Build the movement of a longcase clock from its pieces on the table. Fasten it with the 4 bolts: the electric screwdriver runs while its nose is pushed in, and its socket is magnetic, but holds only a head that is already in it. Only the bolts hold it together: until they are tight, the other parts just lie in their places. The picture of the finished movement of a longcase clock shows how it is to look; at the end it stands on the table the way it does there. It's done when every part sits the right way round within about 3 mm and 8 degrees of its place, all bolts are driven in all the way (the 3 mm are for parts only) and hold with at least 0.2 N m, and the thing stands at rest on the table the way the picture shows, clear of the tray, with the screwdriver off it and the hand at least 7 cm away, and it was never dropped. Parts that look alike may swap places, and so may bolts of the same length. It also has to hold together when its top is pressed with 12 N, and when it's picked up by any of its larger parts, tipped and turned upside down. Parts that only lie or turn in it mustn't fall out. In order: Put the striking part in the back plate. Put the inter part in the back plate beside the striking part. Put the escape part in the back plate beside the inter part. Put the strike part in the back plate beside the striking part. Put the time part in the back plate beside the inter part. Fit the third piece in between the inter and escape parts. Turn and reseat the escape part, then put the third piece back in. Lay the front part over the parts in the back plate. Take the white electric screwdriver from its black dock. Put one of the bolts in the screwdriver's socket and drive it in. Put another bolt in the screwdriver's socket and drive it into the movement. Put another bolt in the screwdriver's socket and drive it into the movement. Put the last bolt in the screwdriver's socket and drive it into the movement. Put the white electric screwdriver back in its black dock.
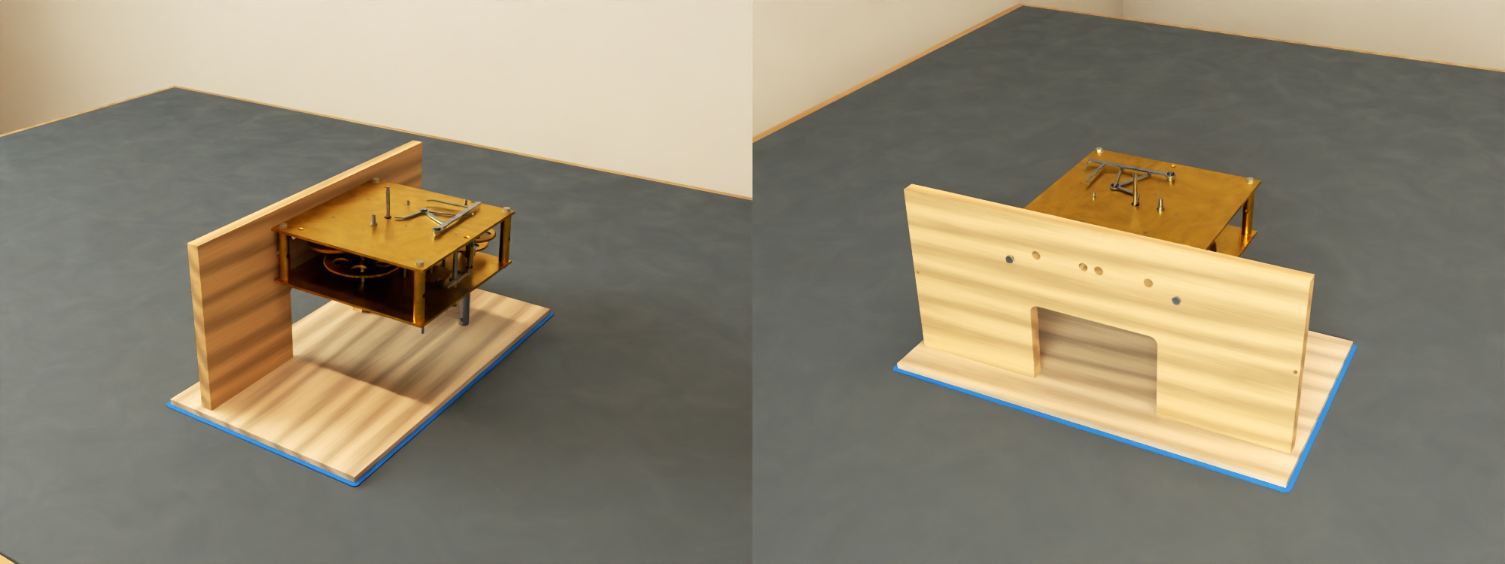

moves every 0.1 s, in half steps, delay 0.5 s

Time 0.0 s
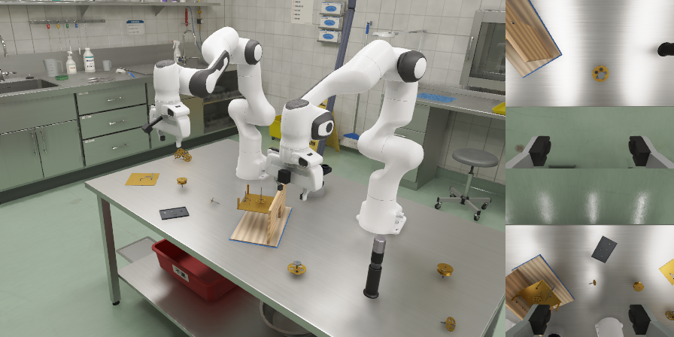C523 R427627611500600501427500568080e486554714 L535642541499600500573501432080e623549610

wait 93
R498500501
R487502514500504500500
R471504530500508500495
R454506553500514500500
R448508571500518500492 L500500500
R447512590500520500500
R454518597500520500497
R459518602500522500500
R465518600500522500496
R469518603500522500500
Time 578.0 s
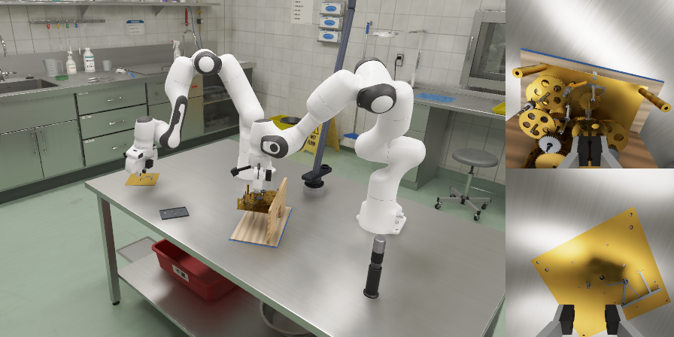C523 R370704711485599508542499591031e447570734 L509680621495600496504504600002e601563586

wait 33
L501500502501502497500
L501502502501504497500
L501502502501504497500
L501504502
L500504500
hold
L500502500
hold
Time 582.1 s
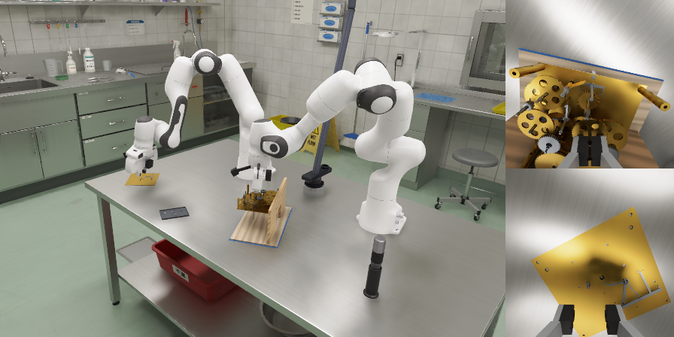C523 R370704711485599508542499591031e447570734 L509680622496600497505504600002e601563585

hold
L500502500498500501500
hold
L500502500499500498500
L500502500501500497500
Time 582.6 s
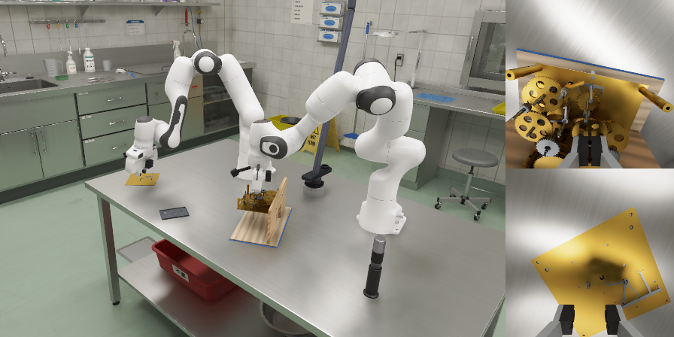C523 R370704711485599508542499591031e447570734 L509681622497600497506503600002e601564584

hold
L500500500503500501500
L500502500
L500502500504500502500
L501502502500500504500
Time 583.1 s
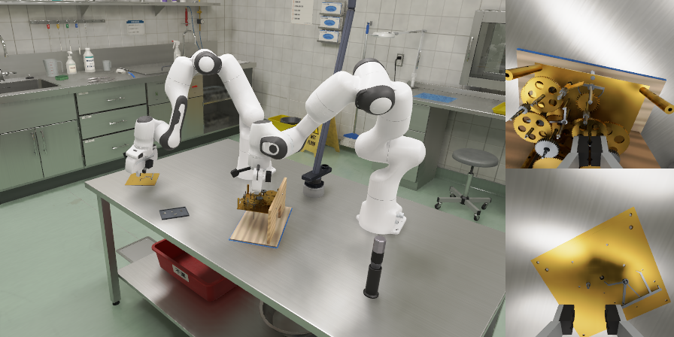C523 R370704711485599508542499591031e447570734 L509681622497600496506504600002e600564585

L500502500498500504500
L500502500496500500500
L500500500496500498500
L500500500497500495500
L500502500501500497500
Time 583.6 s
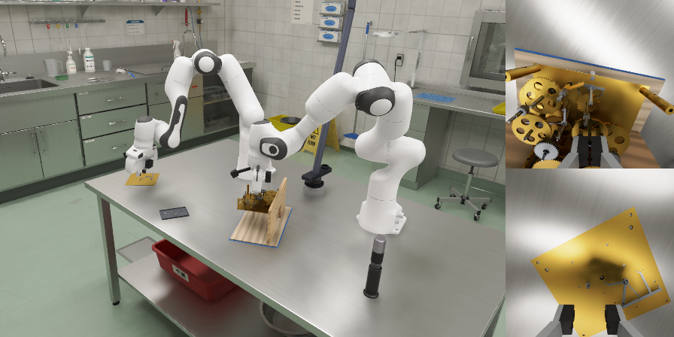C523 R370704711485599508542499591031e447570734 L509681622497600498506502600002e600564584

L500502500504500500500
hold
hold
hold
hold
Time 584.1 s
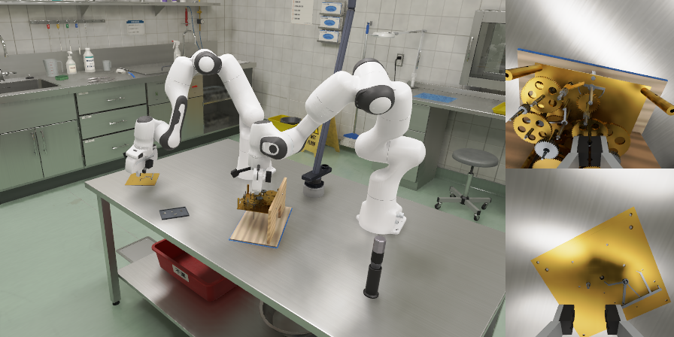C523 R370704711485599508542499591031e447570734 L509681622497600495506505600002e600564585

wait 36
L501502502501496502500
L500500500501490502500
L502500499503486501500
L502500499503486501500
L500502500502490499500
L498502501501494497500
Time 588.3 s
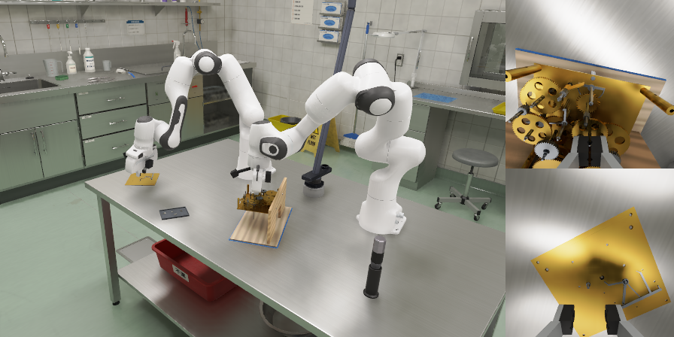C523 R370704711485599508542499591031e447570734 L509681622497600497506503600002e600564584

L498502501501496497500
L500500500501496497500
L500500500501498497500
hold
L500502500
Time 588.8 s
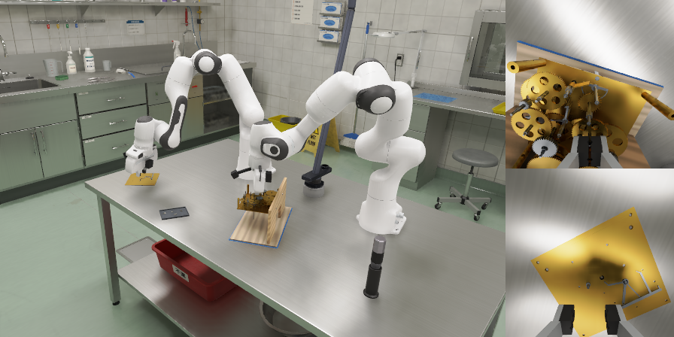C523 R370704711485599508542499591031e447570734 L509681621497600498495502600002e600564585

hold
hold
hold
hold
hold
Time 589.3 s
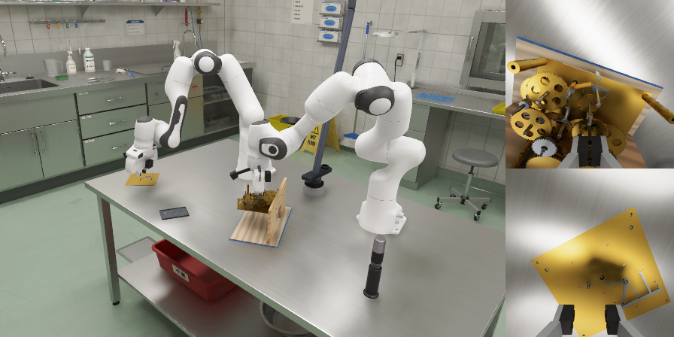C523 R370704711485599508542499591031e447570734 L509681621499600498493502600002e600564585

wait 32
L500500500500498500500
L500500500500492500500
L500500500500492500500
L500500500500496500500
hold
hold
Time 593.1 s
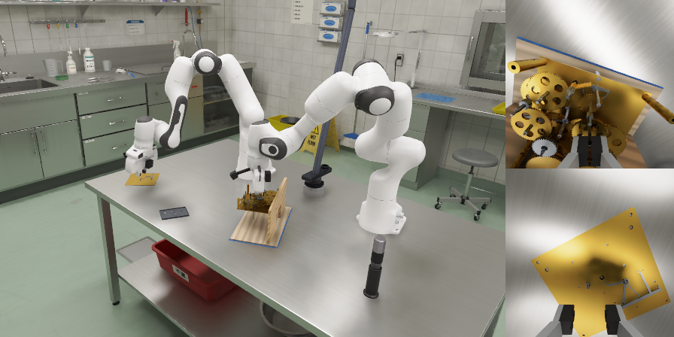C523 R370704711485599508542499591031e447570734 L509681621499600498493502600002e600564585

hold
hold
hold
hold
hold
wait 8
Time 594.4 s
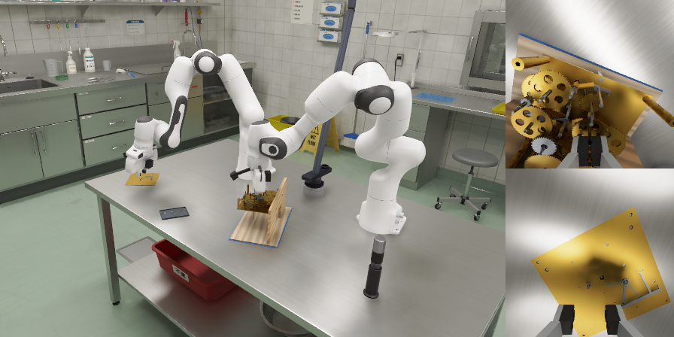C523 R370704711485599508542499591031e447570734 L509681621499600498489502599002e600564585

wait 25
L500500500500500500515
L500500500500500500506
hold
hold
hold
hold
L501500502
L501500502500506500500
L500500500500514500500
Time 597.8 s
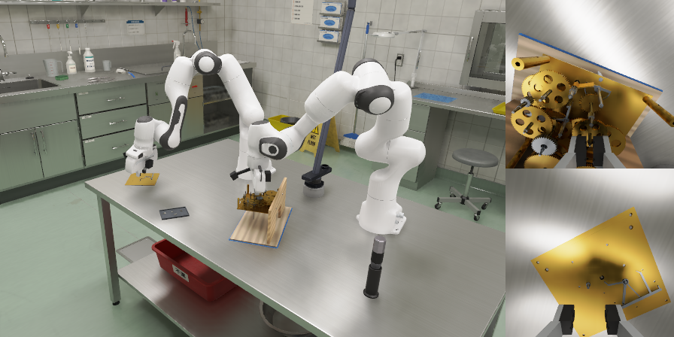C523 R370704711485599508542499591031e447570734 L509681621499600498489502599006e600564585

L499502498502524499500
L500500500502532499500e500506491
L500500500499542498500
L500500500497550499500
L499502498500558500500
L500500500500564500500
L500500500499566498500
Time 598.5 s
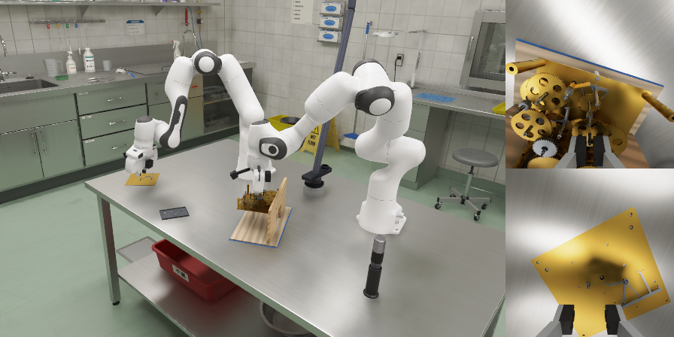C523 R370704711485599508542499591031e447570734 L509681621499600498499502600006e600564584

L500500500499564498500
L499500498500560500500
L500500500500554500500
L500500500499546498500
L499500503499536498500
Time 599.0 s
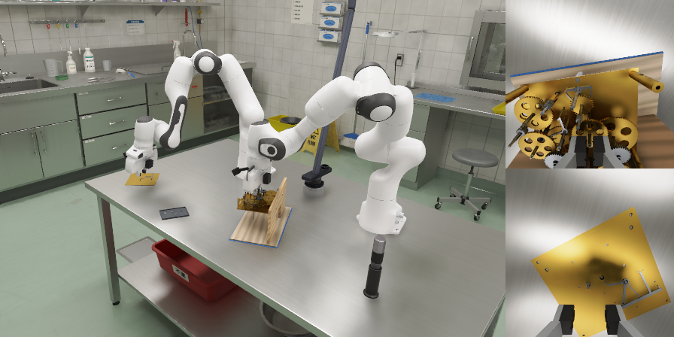C523 R370704711485599508542499591031e447570734 L509682621499600498546502589006e600567579

L499500503500526500500
L500500500500518500500
hold
L500500500500502500494
hold
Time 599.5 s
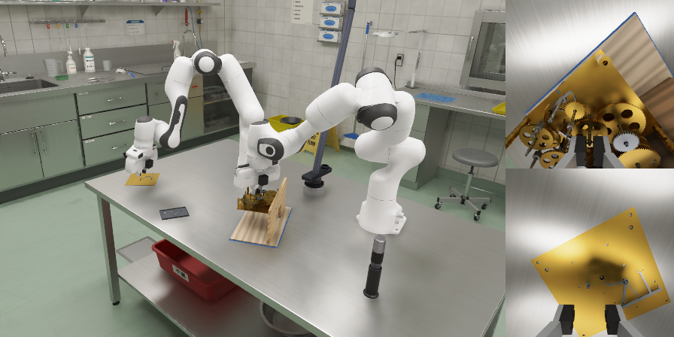C523 R370704711485599508542499591031e447570734 L509682621499600498585502553006e600571573

hold
hold
hold
hold
hold
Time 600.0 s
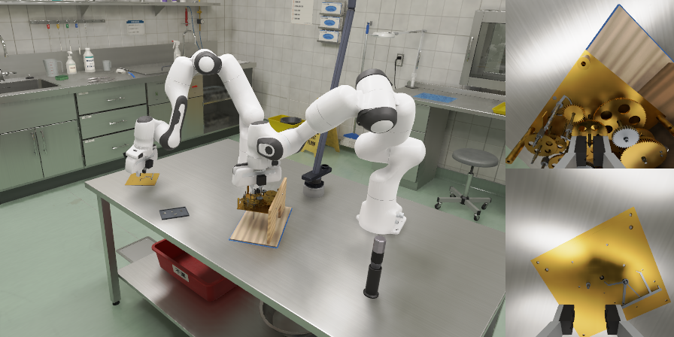C523 R370704711485599508542499591031e447570734 L509681622498600499592502539006e600573571

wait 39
L500496500
L501492502498498501500
L501490502497494502500
L501492502498488504500
L500496500499478503500
L500500500501468502500
L498500501501456502500
L497500499501448502500
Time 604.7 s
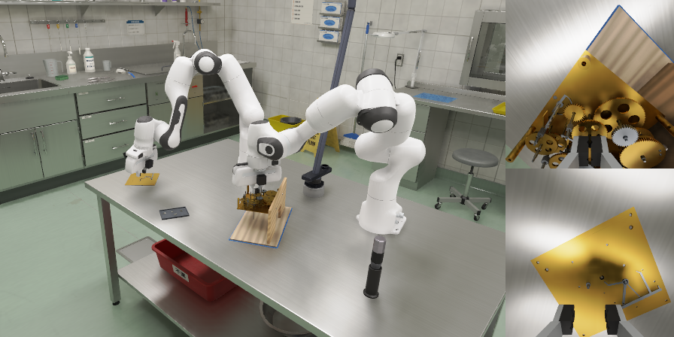C523 R370704711485599508542499591031e447570734 L509681622498600498592502540002e600572572

L499500498503442501500
L500500500504440502500
L500500500502440503500
L500500500501444502500
L500498500503450501500
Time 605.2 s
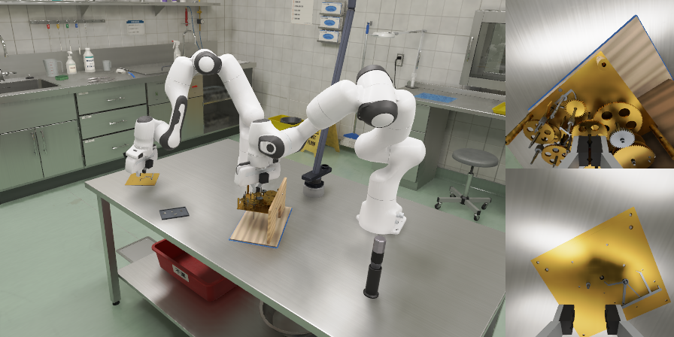C523 R370704711485599508542499591031e447570734 L509680622497600497579505562002e601569575

L500498500503460501500
L499500498501470502500
L500500500501480502500
L500500500500490500500
L500500500
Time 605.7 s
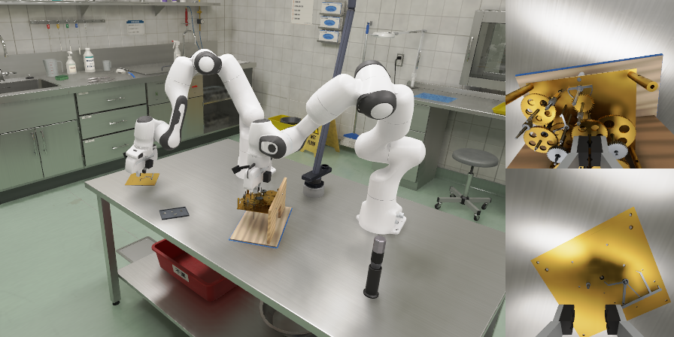C523 R370704711485599508542499591031e447570734 L509680622497600497535504594002e601565582

L500500500500500500500
hold
L500500500
hold
hold
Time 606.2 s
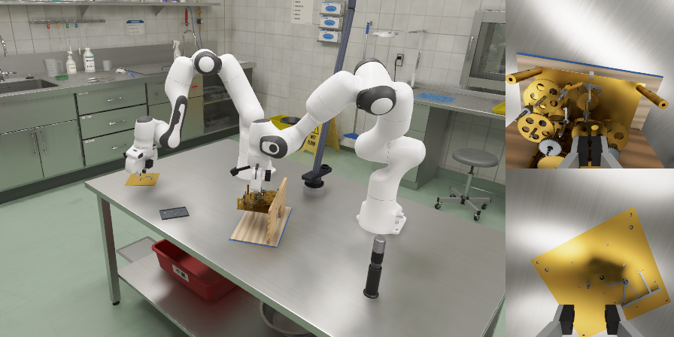C523 R370704711485599508542499591031e447570734 L509680622497600497510503599002e601564584

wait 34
L501502502501498497500
hold
L500504500
L502506499
hold
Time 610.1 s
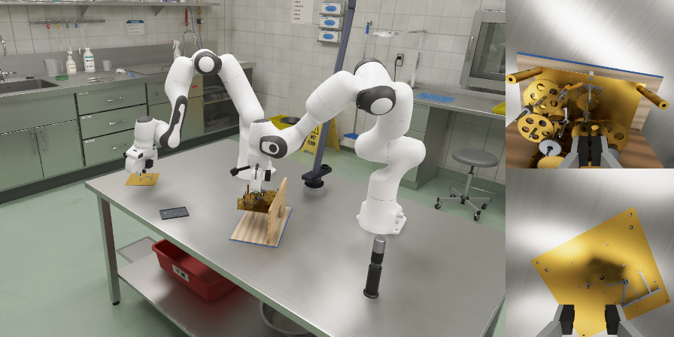C523 R370704711485599508542499591031e447570734 L509680622497600497510503599002e601564584

L500502500
hold
hold
L500502500498500501500
L500500500
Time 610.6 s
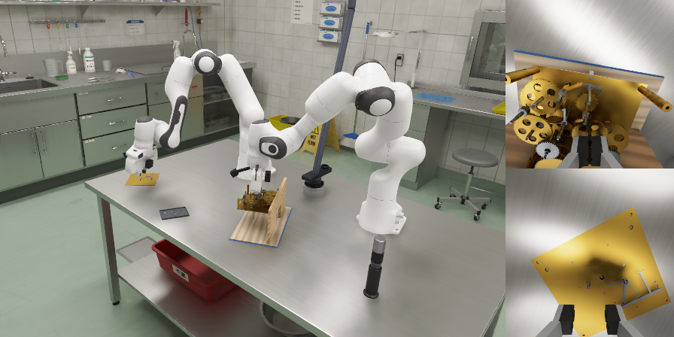C523 R370704711485599508542499591031e447570734 L509681622498600498509502600002e600564584

hold
L500502500499500498500
L500502500501500497500
L500502500503500498500
hold
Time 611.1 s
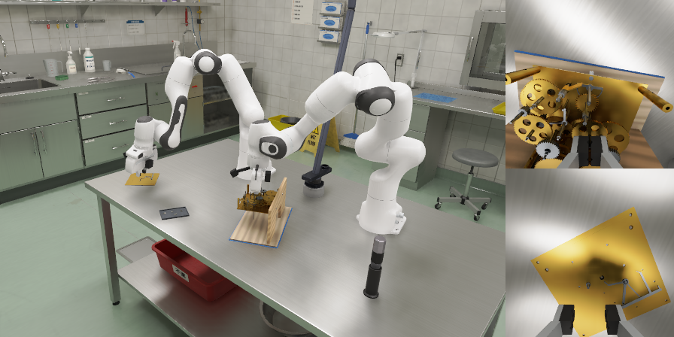C523 R370704711485599508542499591031e447570734 L509681622498600497509503600002e600564584

L500500500504500502500
L500500500500500504500
hold
L501502502497500502500
L500502500496500500500
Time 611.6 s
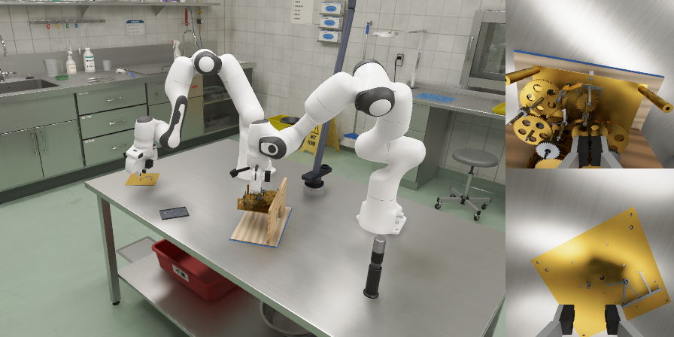C523 R370704711485599508542499591031e447570734 L509681622499600498509502600002e600564584

L500502500496500498500
L500500500498500497500
L500502500502500499500
hold
L500502500503500501500
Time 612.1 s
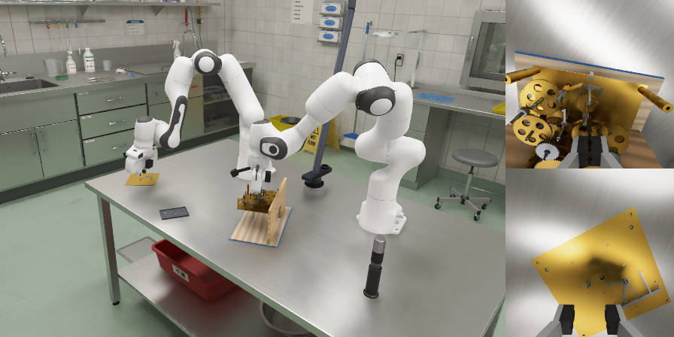C523 R370704711485599508542499591031e447570734 L509681622497600497509503600002e600564584

hold
hold
hold
hold
hold
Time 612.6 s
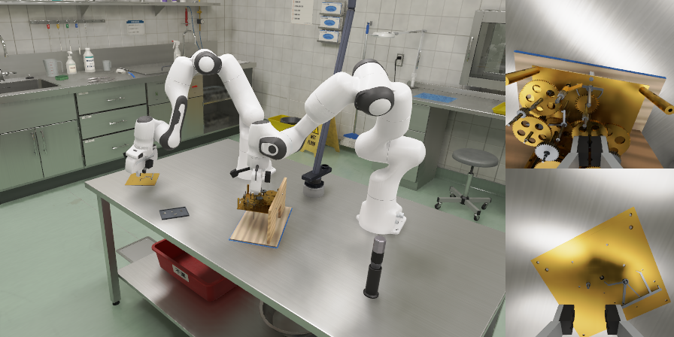C523 R370704711485599508542499591031e447570734 L509681622498600497509503600002e600564584

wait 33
L500502500502496499500
L500500500502492499500
L500500500502490499500
L500502500503490501500
L500502500503488501500
L501500497503488501500
L501500497502490499500
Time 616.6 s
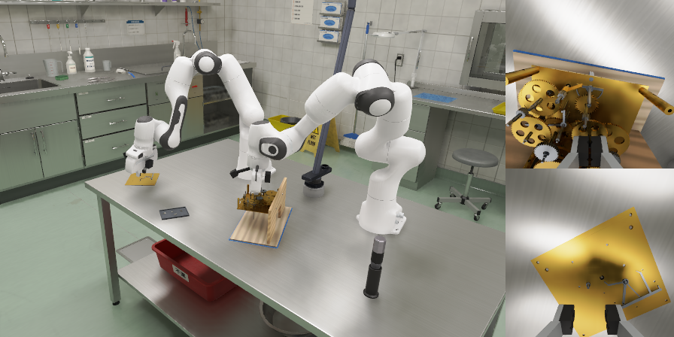C523 R370704711485599508542499591031e447570734 L509681622498600498507502600002e600564584

L500500500501494497500
L498502501500496496500
L498502501500496496500
hold
hold
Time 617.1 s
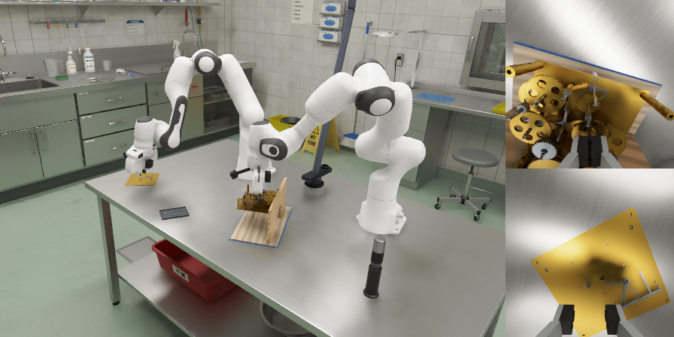C523 R370704711485599508542499591031e447570734 L509681621498600500497500600002e600564584

L500500500502500499500
hold
hold
hold
hold
hold
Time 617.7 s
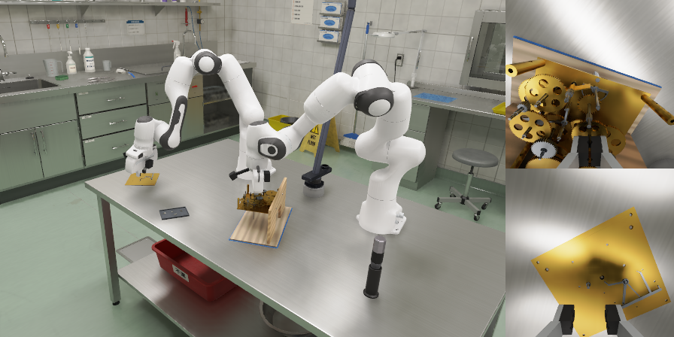C523 R370704711485599508542499591031e447570734 L508681622501600500493500600002e599565584

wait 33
L500502500499502503500
L502502499498504505500
L502502499499504507500
L502500499499502507500
L502500499501496502500
L500502500502490499500
L500502500503488498500
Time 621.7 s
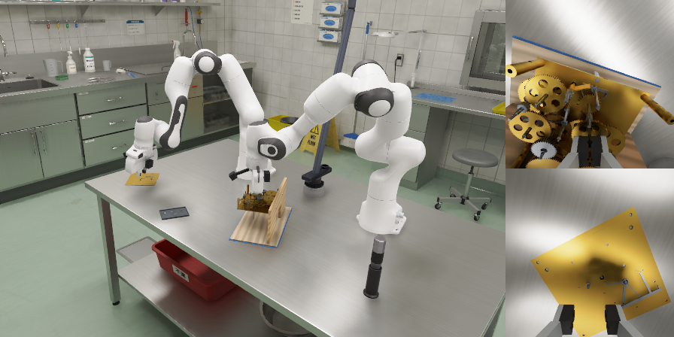C523 R370704711485599508542499591031e447570734 L508681622501600500494500600002e599565584

L500502500502490499500
L500502500502496499500
L500500500501502497500
L500500500500504496500
L498502501500502496500
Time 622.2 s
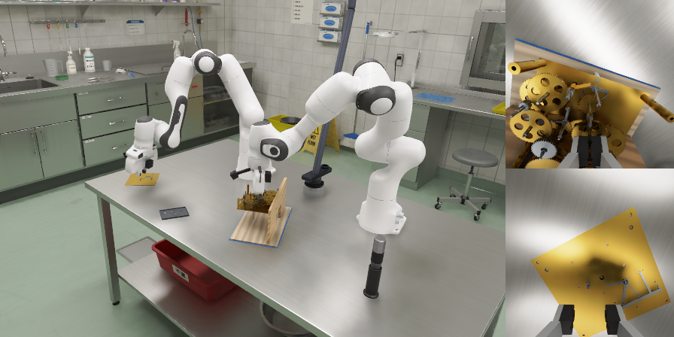C523 R370704711485599508542499591031e447570734 L509681621497600500492499600002e600564584

hold
hold
L500502500
hold
hold
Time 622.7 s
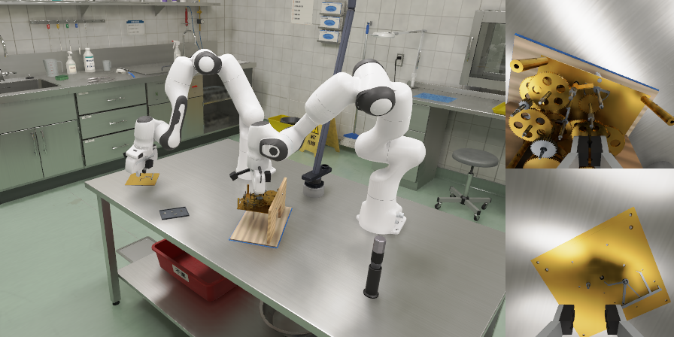C523 R370704711485599508542499591031e447570734 L509681621499600501489499599002e600564584

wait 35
L500500500500498500500
L500498500
hold
hold
L500502500
hold
hold
hold
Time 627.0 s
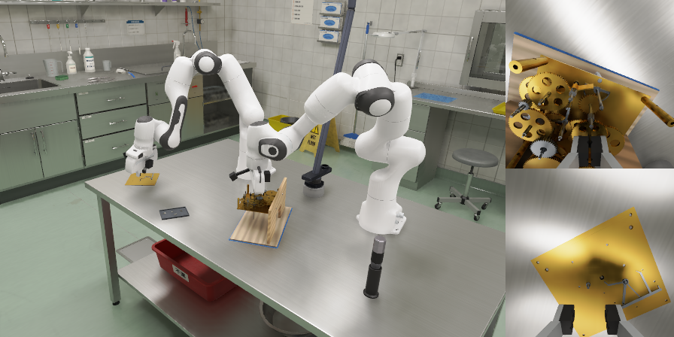C523 R370704711485599508542499591031e447570734 L509681621500600501488499599002e600565584

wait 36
L498500501
L498500501500498500500
hold
hold
hold
hold
hold
hold
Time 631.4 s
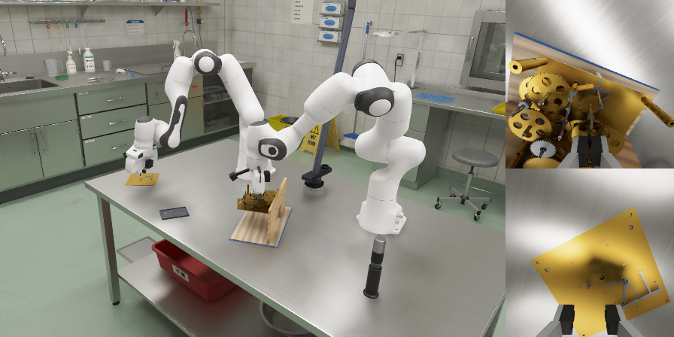C523 R370704711485599508542499591031e447570734 L508681621501600501488499599002e599565584

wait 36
L500502500500502500500
L500502500500510500500
L500502500500512500500
hold
L500500500
hold
hold
hold
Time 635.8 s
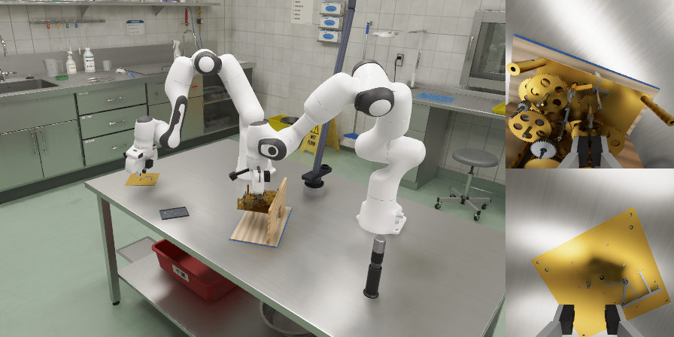C523 R370704711485599508542499591031e447570734 L508681621500600501492499600002e599565584

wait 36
L500500500500500500514
L500500500500500500506
hold
hold
hold
hold
L500500500500502500500
L500500500500506500500
L500500500500512500500
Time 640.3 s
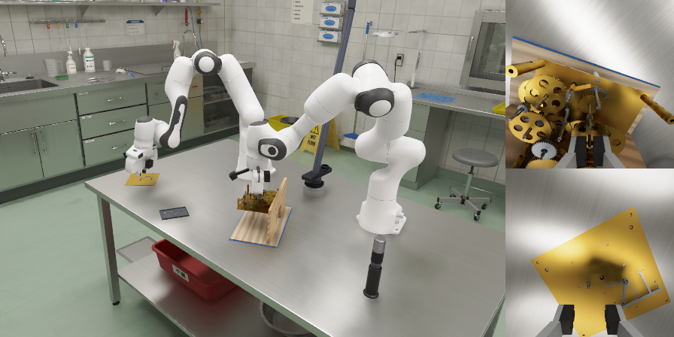C523 R370704711485599508542499591031e447570734 L508681621501600501493499600007e599565583

L502500499498522501500
L502500499497530502500
L502500499497540502500
L500500500497548499500
L502500499497554499500
L500500500498560501500
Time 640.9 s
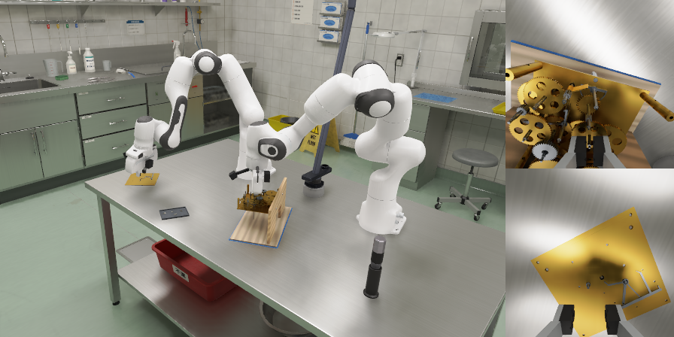C523 R370704711485599508542499591031e447570734 L508681621500600501500499600007e599565583

L502500499500564500500
L500500500500564500500
L500500500499558498500
L500500500499552498500
L500500500500544500500
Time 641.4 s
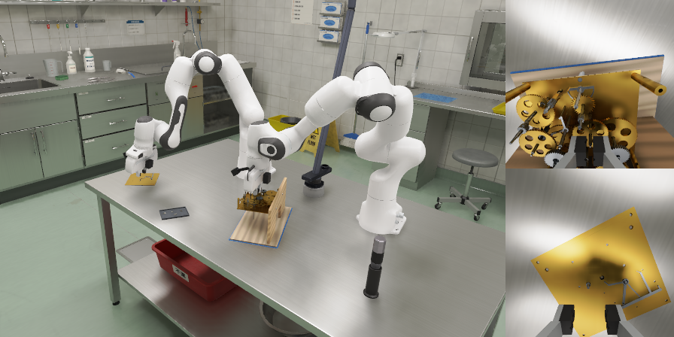C523 R370704711485599508542499591031e447570734 L509681621499600498542502591007e600567580

L501500502500536500500
L501500502500526500500
L500500500500518500500
hold
L500500500500502500494
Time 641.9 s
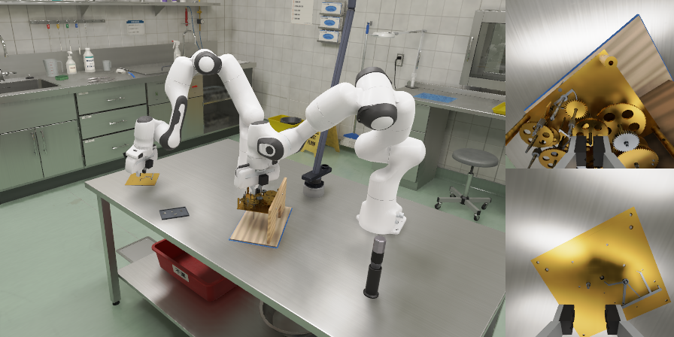C523 R370704711485599508542499591031e447570734 L509681621499600498583502556007e600571573

hold
hold
hold
hold
hold
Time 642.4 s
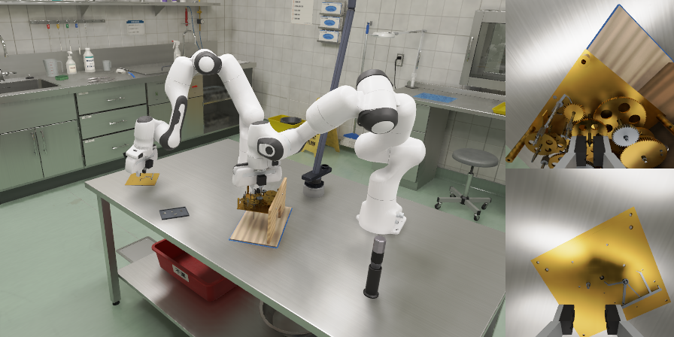C523 R370704711485599508542499591031e447570734 L509681621498600499592502539007e600573571

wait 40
L500498500
L501494502498500501500
L501492502497498502500
L501492502495492503500
L500494500497482502500
L498498501499470503500
L500500500501458502500
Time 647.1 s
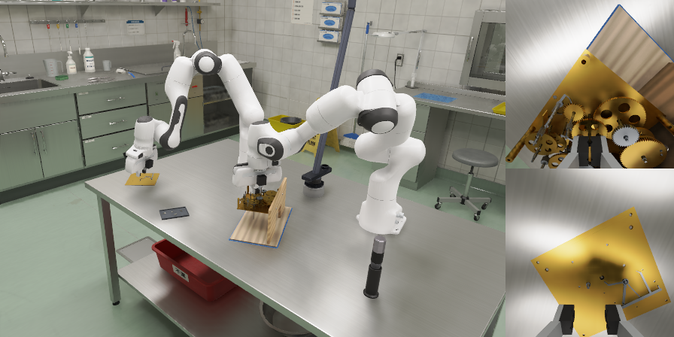C523 R370704711485599508542499591031e447570734 L509681621498600499592502540002e600573571

L500500500501450502500
L500500500501442502500
L500500500504440502500
L498498501504440502500
L499500498503440501500
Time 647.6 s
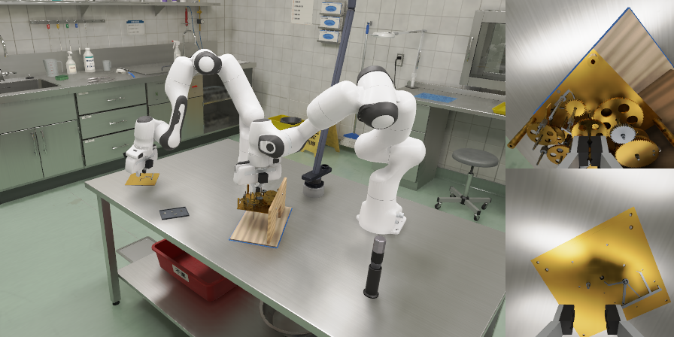C523 R370704711485599508542499591031e447570734 L509680622496600496586505551002e601570574

L500500500503446501500
L500500500501454502500
L500498500501466502500
L500498500501476502500
L500500500501486502500
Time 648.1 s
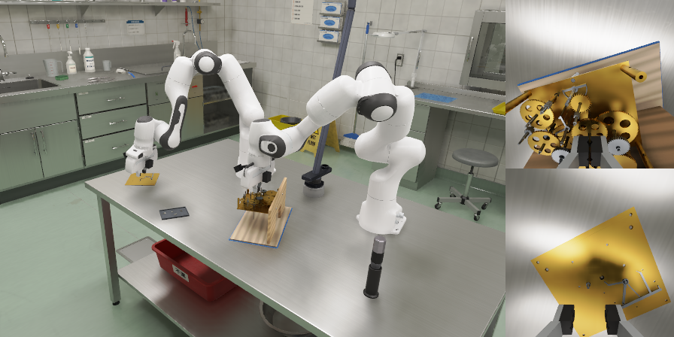C523 R370704711485599508542499591031e447570734 L509680622497600496548505588002e601566580

L500500500500494500500
hold
hold
hold
hold
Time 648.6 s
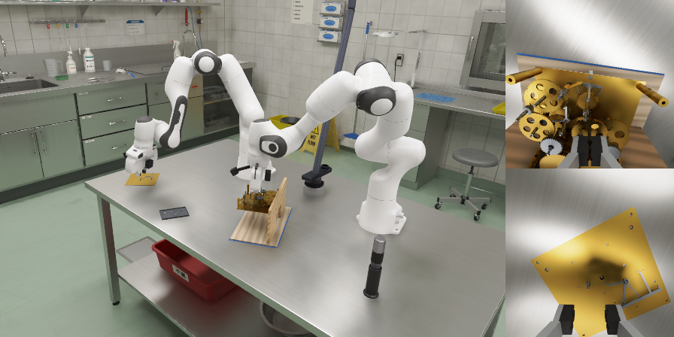C523 R370704711485599508542499591031e447570734 L509680622498600496510504599002e601564584

hold
hold
L500500500500498500500
hold
hold
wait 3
